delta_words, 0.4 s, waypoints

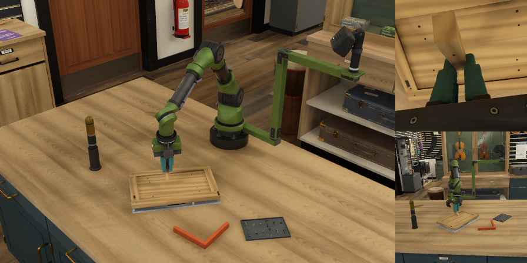R -107 942 1377, -2 99 12, 98 0 22, 15. Camera 1051, 0 50 87, 100 0 0

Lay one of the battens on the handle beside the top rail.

R left 9 up 3 away 4 tipnear 17 tipright 4 close 15
